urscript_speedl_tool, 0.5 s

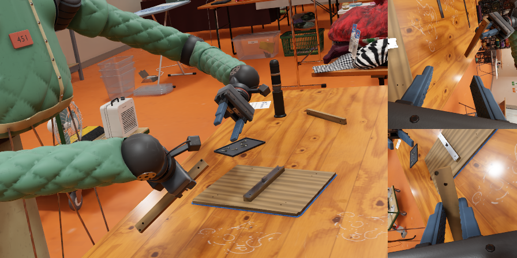R -88 463 1177, 31 57 76, 52 57 -64, 20. L 17 449 1459, -35 41 -84, -55 -82 -17, 56. Camera 635, -4 29 96, 99 15 0

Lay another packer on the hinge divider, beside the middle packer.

speedl(in_tool([0.097, -0.012, 0.070, 0.34, 0.25, 0.56]), a=5) # right
rq_move(255) # right
speedl(in_tool([-0.010, 0.042, 0.031, -0.44, 0.13, -0.51]), a=5) # left
rq_move(126) # left
